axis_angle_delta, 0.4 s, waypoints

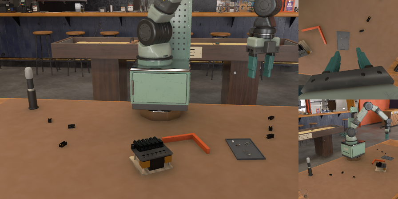R 276 354 267, 0 0 -100, -37 93 -1, 50. Camera 1282 79 502, -94 -10 -32, -10 99 0

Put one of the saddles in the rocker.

position: -7.0 5.6 -8.3; rotation: 0.01 0.00 1.00 30.0; gripper: 4.9
